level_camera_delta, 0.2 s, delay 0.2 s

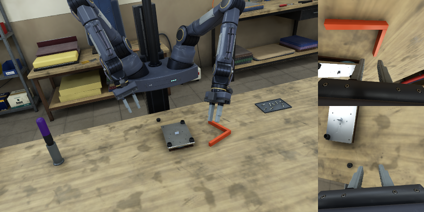R -191 569 989, 29 93 -21, -89 18 -42, 36. L 172 602 875, -28 79 -55, 63 -28 -73, 30. Base. Camera 688, -6 50 86, 99 12 0

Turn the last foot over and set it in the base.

R537525533478474492500 L562492529504527478500 B500500500
